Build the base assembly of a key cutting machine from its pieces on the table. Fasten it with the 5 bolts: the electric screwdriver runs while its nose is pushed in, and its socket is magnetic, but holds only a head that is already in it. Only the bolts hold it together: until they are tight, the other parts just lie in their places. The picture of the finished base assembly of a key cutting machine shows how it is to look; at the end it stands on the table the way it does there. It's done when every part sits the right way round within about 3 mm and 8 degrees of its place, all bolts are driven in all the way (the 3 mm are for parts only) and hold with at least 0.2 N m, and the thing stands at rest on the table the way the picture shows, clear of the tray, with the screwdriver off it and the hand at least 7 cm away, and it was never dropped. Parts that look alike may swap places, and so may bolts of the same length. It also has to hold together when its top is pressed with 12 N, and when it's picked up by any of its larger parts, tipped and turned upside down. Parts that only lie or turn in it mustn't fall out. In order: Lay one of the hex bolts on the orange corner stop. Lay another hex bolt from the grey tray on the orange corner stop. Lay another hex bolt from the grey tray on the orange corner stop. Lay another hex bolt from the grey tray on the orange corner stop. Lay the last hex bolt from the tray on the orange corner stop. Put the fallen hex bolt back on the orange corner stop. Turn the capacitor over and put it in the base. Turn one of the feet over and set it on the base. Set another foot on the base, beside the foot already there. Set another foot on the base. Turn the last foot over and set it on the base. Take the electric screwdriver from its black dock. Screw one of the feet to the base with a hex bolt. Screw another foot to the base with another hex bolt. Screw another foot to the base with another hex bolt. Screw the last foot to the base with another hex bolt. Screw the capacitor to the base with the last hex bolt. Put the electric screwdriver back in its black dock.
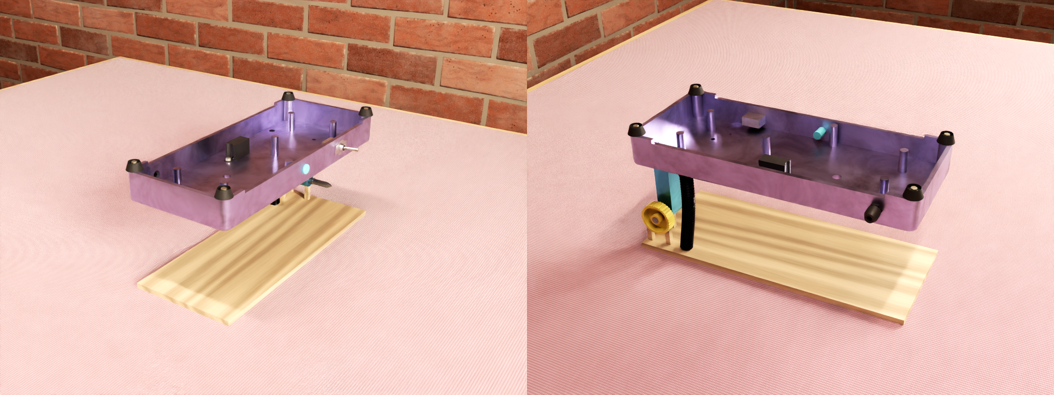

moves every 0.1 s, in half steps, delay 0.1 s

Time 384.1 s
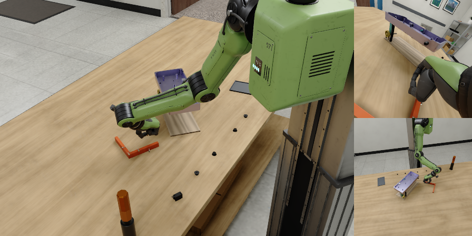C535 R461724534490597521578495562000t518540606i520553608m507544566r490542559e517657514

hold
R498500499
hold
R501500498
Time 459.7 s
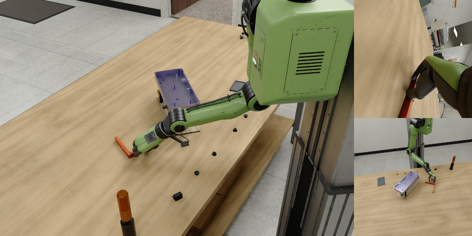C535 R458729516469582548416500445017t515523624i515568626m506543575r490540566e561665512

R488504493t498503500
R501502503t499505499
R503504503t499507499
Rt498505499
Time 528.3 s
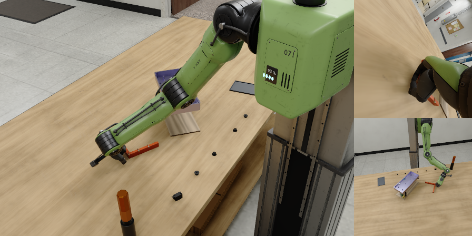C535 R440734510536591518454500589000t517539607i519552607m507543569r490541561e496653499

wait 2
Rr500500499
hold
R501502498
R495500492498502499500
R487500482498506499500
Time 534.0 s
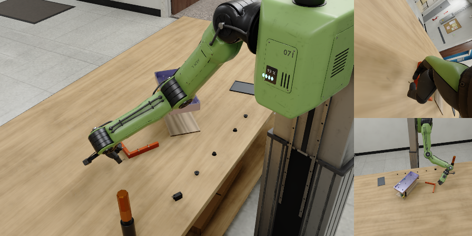C535 R438726503536592518456500590003t518534606i518560608m506543574r490540566e495652499

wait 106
R502500501 B500500496
R504502508502500501500 B500500488
R506504517504502501500 B500500483
R505502515502504501500 B500500488
R500500500500500500500
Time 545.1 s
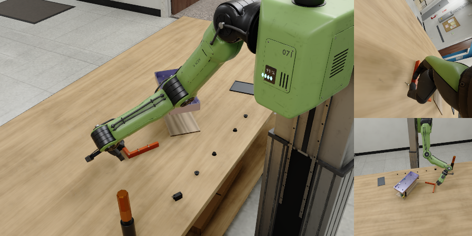C535 R440726509536591518459498591003t518534606i518560608m506543574r490540566e497652502

R495496485498498499500
R494496483498498499500
R495498490498498499500
R500498496
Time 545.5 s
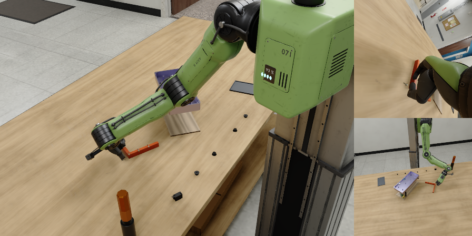C535 R440726509536592517459499591003t518534606i518560608m506543574r490540566e497652502

hold
hold
hold
hold
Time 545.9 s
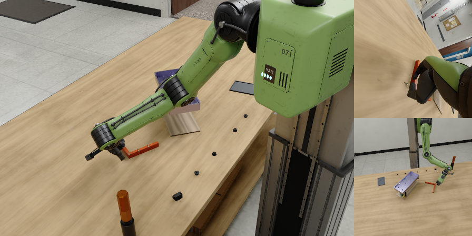C535 R440725508537592517459500591003t518534606i518560608m506543574r490540566e497653502

hold
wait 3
R500496500
R500488504503496503500
R501480509504494508500
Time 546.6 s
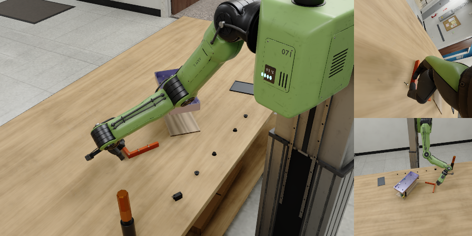C535 R440725508537591517459500591003t518534606i518560608m506543574r490540566e497652502

R505472510505492510500
R509470510504488512500
R514478507501486513500
R519496505498486512500
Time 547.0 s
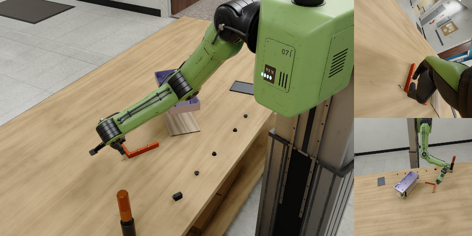C535 R441720510528593522453494588003t518534606i518560608m506543574r490540566e501651509

R519520505494490511500
R516538504490494509500
R515540501491496507500
R511530500492498504500
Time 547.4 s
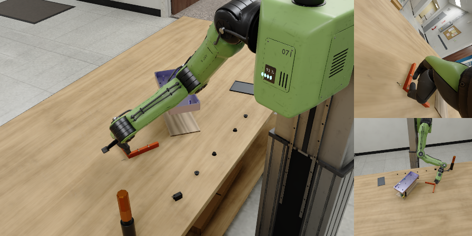C535 R444723511519596520446493584003t518534606i518560608m506543574r490540566e508650516

hold
R501504498
hold
hold
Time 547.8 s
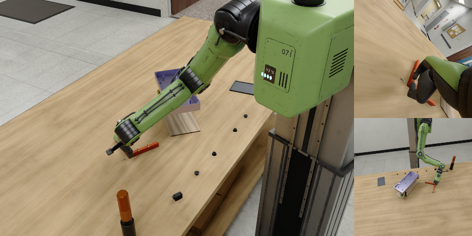C535 R445727511517597517446495584003t518534606i518560608m506543574r490540566e510650516

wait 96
R500500500
R496504499
R493506497497502501500
R491508497
R491506497498502499500
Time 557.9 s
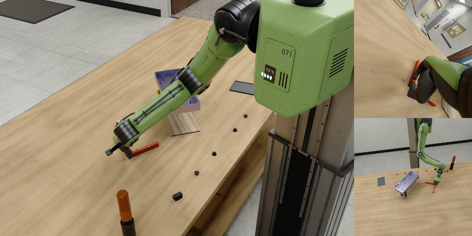C535 R445728511517597516446495584003t518534606i518560608m506543574r490540566e509651515

R493506497
R491506497498502499500
R493506497
R493506497498502499500
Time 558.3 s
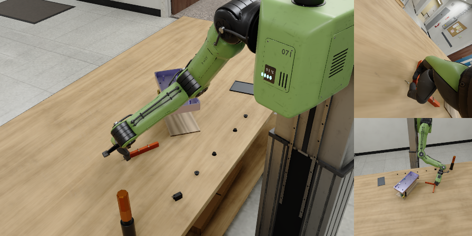C535 R443730510518597515448497585003t518534606i518560608m506543574r490540566e507652513

R493506497
R493506497498502499500
R496506499
R500506500
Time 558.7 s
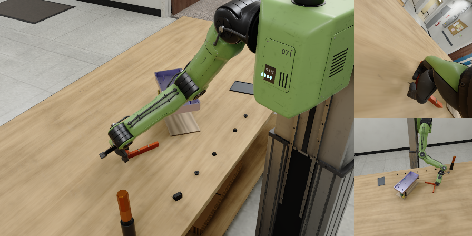C535 R441731510518597513449498586003t518534606i518560608m506543574r490540566e506652510

R502504501
R502504501
R502506501500502500500
R503506499
